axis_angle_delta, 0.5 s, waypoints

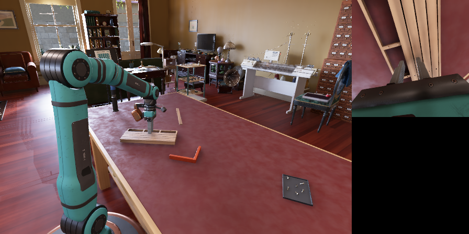R 590 -11 40, -17 -5 -98, -94 -29 18, 31. Base. Camera -353 -579 578, 85 36 -38, 39 -92 0

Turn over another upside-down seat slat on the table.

position: 4.4 -1.8 3.4; rotation: 0.03 -0.12 -0.99 15.5; gripper: 3.4
